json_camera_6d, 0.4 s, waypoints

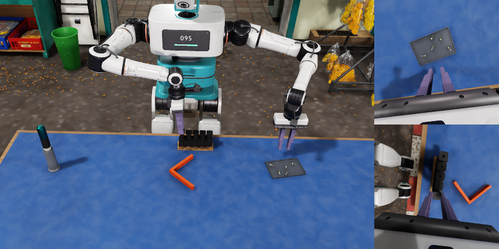R -27 21 1524, 8 82 57, -3 57 -82, 27. L 417 95 1502, 0 78 63, -100 -3 3, 25. Base. Camera 1082, 1 -77 -64
{"right": {"position": [-0.027, 0.021, 1.524], "rotation": [0.997, -0.049, -0.066, -0.027, 0.569, -0.822], "gripper": 0.027}, "left": {"position": [0.417, 0.095, 1.502], "rotation": [-0.038, 0.627, -0.778, -0.999, -0.028, 0.027], "gripper": 0.025}, "base": [0.000, 0.000, 0.000]}

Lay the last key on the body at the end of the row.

{"right": {"position": [-0.026, 0.025, 1.528], "rotation": [0.997, -0.049, -0.067, -0.027, 0.569, -0.822], "gripper": 0.000}, "left": {"position": [0.417, 0.095, 1.502], "rotation": [-0.036, 0.627, -0.778, -0.999, -0.028, 0.023], "gripper": 0.025}, "base": [0.000, 0.000, 0.000]}
